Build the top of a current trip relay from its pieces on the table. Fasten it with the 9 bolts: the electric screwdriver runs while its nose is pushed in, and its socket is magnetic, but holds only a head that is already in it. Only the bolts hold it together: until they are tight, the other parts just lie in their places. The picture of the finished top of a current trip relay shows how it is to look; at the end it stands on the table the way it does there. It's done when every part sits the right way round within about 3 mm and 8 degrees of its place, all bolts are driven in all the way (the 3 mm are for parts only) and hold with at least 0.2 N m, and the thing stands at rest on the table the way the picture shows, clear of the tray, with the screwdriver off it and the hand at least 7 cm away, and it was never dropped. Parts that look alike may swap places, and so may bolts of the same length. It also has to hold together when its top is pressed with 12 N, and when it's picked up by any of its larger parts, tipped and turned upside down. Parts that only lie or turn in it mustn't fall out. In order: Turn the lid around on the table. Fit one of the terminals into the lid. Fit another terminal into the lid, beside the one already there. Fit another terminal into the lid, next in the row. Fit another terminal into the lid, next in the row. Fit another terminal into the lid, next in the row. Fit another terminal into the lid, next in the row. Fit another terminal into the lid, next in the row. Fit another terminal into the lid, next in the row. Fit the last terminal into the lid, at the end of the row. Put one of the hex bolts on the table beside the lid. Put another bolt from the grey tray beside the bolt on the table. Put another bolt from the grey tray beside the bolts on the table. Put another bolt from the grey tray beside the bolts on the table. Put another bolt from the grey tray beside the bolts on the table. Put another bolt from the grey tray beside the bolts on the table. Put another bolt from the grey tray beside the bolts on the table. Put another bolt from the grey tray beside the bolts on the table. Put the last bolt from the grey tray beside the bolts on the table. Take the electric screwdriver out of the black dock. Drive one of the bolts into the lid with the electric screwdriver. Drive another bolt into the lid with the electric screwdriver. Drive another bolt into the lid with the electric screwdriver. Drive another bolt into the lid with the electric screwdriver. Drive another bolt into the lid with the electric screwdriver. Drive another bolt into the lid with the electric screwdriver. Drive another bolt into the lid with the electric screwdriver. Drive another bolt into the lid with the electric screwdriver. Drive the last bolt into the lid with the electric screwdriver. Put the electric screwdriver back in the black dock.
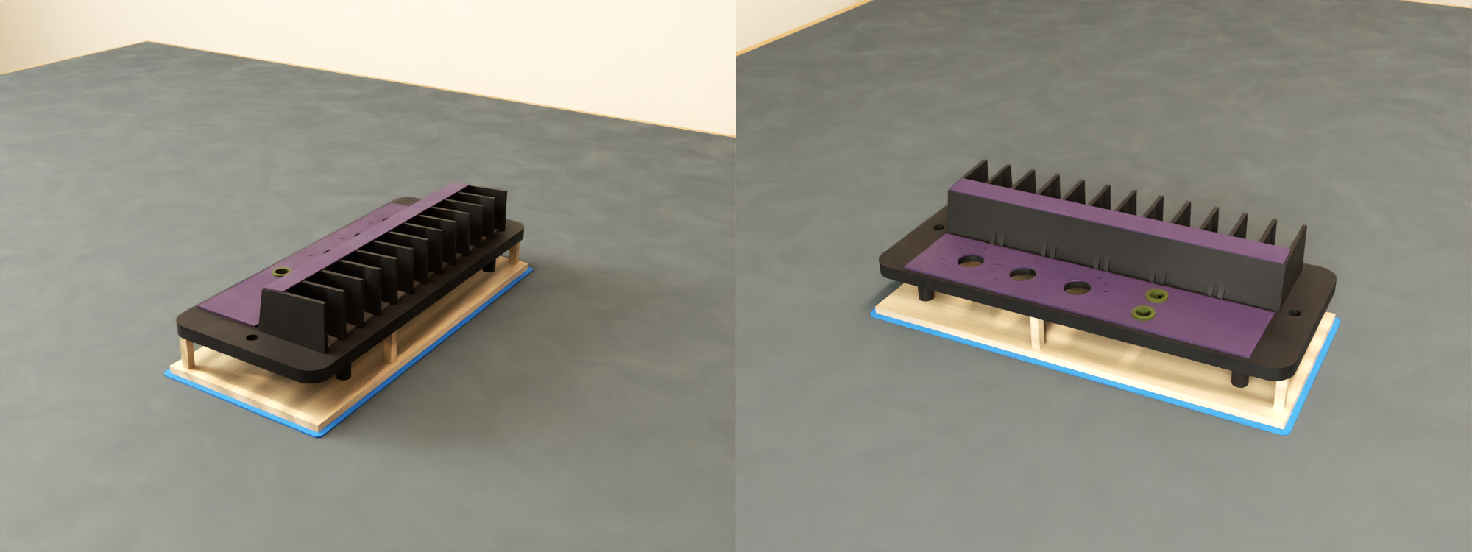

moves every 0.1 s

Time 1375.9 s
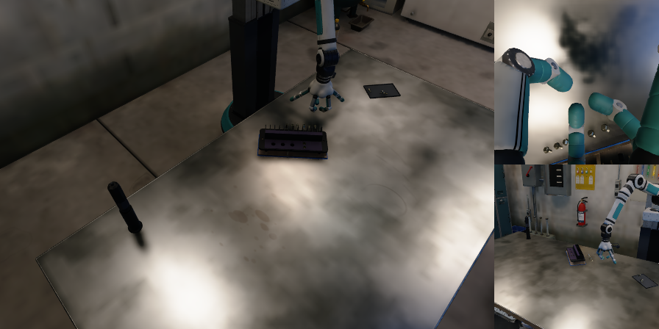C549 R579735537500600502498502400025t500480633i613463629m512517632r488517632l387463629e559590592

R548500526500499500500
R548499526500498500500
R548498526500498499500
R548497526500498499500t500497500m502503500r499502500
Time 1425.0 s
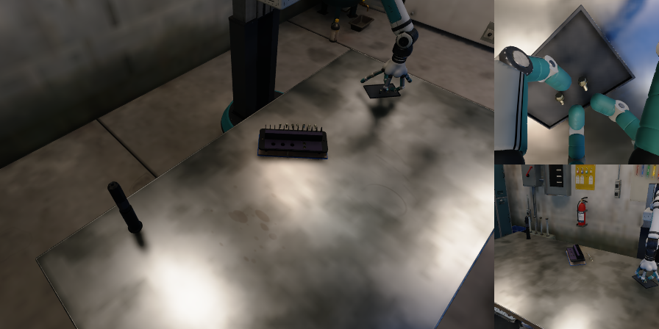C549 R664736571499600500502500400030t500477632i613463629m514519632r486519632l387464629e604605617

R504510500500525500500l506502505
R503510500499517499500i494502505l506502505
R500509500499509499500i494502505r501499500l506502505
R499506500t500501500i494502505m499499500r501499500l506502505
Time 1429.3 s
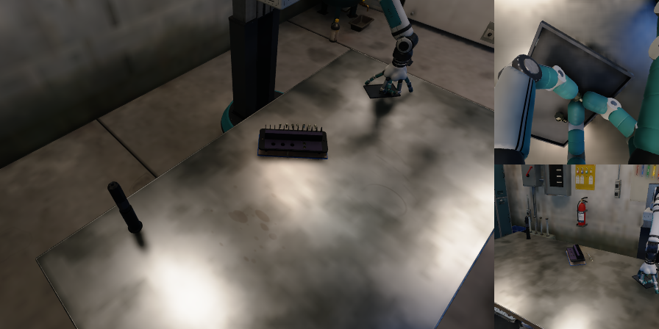C549 R666740571500600500471500404010t500488630i601467639m509511631r491511631l399467638e606609617

R498495501l505501503
R498493500i496501503l504501503
R498490500i497501502l504501503
R499489500
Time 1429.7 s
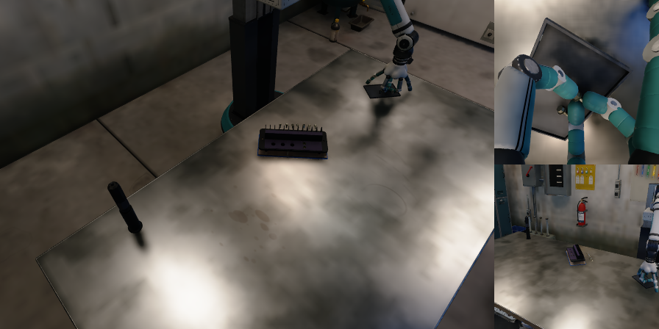C549 R666737571500600499471500404010t500488630i596469642m509511631r491511631l403469641e605607617

R499493500i500500499
Ri500500499
Ri499500500
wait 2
R497499499
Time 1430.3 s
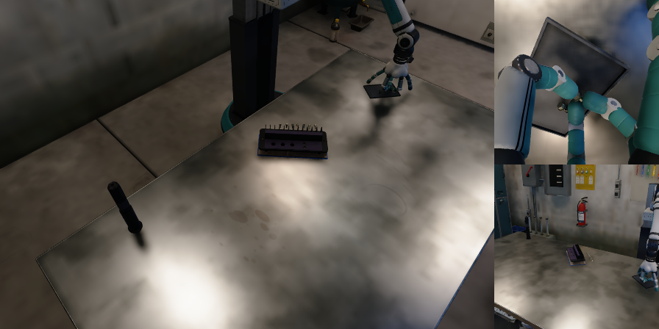C549 R666737571500600500471500404010t500488630i595469642m509511631r491511631l405469642e605606618

R491499497
R482498494501499500500
R471497490
R461497486500498500500
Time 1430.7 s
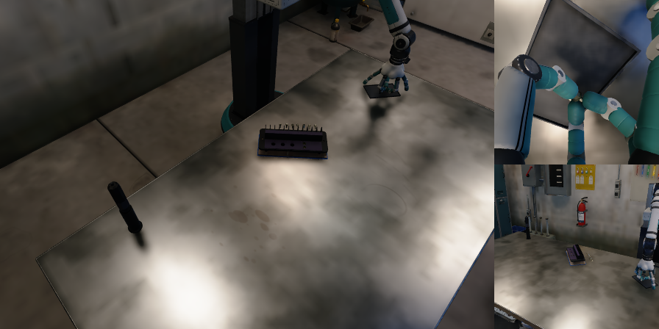C549 R661736569500600500472500404010t500488630i595469642m509511631r491511631l405469642e602603615

R455498483500498500500
R451499482501498500500
R449498482501498500500
R448497483500498500500
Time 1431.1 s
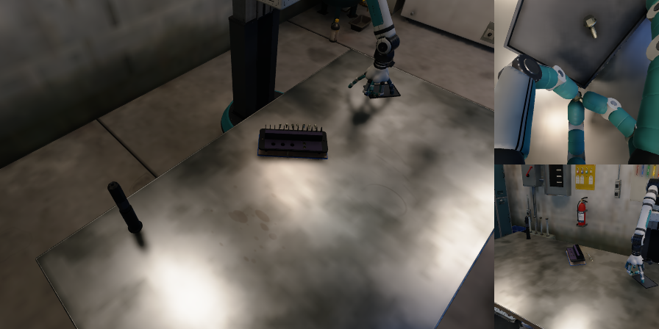C549 R642736561500600501475501403010t500488630i595469642m509511631r491511631l405469642e593596609

R449496483500498500500
R449497482500497501500
R450497481
R450497481500498500500
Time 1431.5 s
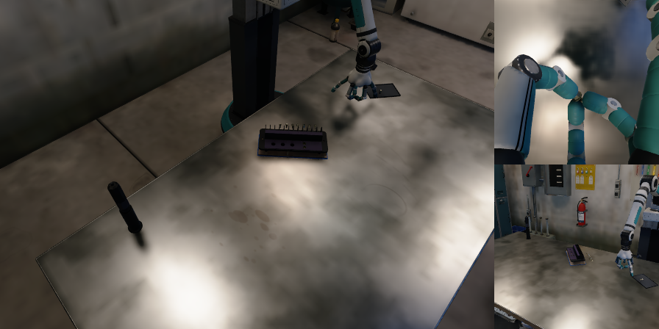C549 R621735553500600501478501402010t500488630i595469642m509511631r491511631l405469642e583591603

R450497481500498500500
R450498481501498500500
R450498482501498500500
R450499483500498501500
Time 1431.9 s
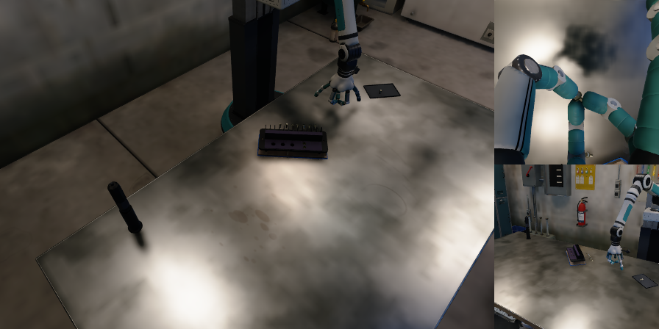C549 R597734544501600502481502402010t500488630i595469642m509511631r491511631l405469642e571590597

R450499483500497501500
R450499483
R449498482500498500500
R449497481500498500500
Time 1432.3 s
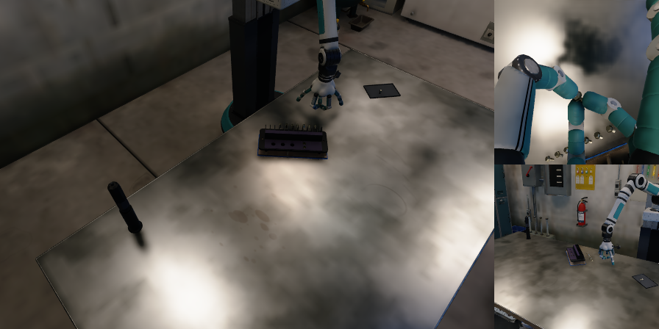C549 R579734537500600503484503401010t500488630i595469642m509511631r491511631l405469642e559590593

R449497481500498500500
R451498481500498501500
R452499482500498501500
R452499484500498500500
